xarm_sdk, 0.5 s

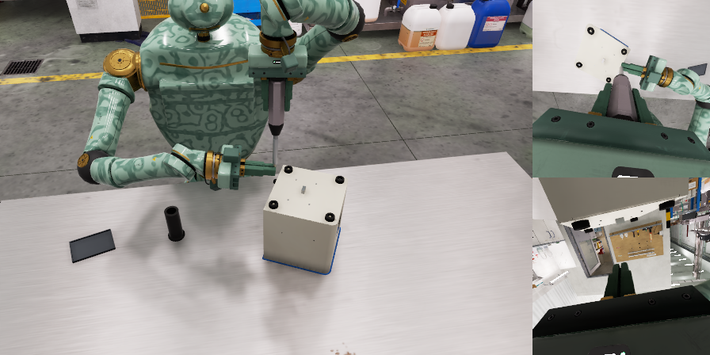R 509 157 1034, 9 99 -9, -100 9 1, 2. L 510 168 1214, -1 0 -100, -9 -100 0, 33. Base. Camera 1255 89 1667, -75 6 -66, 8 100 0
right.set_servo_cartesian([509.0, 157.4, 1033.7, 176.0, 84.8, -99.2])
right.set_gripper_position(14)
left.set_servo_cartesian([510.3, 168.3, 1213.9, 179.8, 0.4, -5.0])
left.set_gripper_position(258)
base.move(0.0, 0.0, 0.0)

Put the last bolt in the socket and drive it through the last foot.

right.set_servo_cartesian([508.8, 157.0, 1045.7, 175.7, 84.8, -99.5])
right.set_gripper_position(1)
left.set_servo_cartesian([509.9, 168.1, 1215.1, 179.8, 0.4, -5.0])
left.set_gripper_position(181)
